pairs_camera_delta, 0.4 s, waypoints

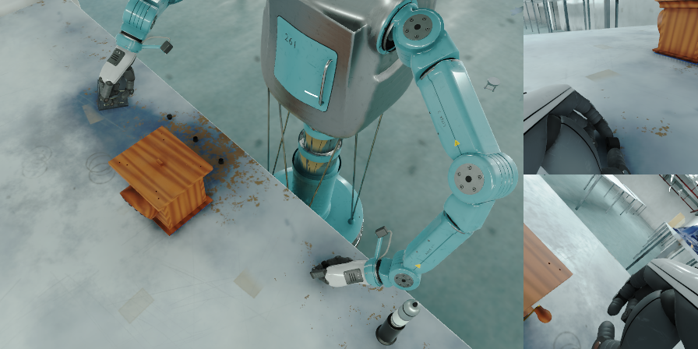R -364 -186 1130, -12 70 70, -59 52 -62, 3, tips 18 34 107, 18 60 108, 6 44 74. L 157 231 1128, -35 -2 94, 88 -35 32, 6, tips 18 -32 106, 18 -61 107, 6 -44 66. Base. Camera 1042, 1 -59 -80

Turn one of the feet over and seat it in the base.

R: position x=+0 y=+0 z=+0 grip=-1 thumb thumb_x=+0 thumb_y=+0 thumb_z=+0 index index_x=+0 index_y=+0 index_z=+0 middle middle_x=+0 middle_y=+0 middle_z=+0 | L: position x=+1 y=+1 z=+1 rotation rx=+0.0 ry=+0.1 rz=-0.1 grip=+8 thumb thumb_x=-2 thumb_y=+8 thumb_z=+2 index index_x=-1 index_y=-6 index_z=+0 middle middle_x=+0 middle_y=+0 middle_z=+3 | base forward=+0 left=+0 turn_left=+0.0
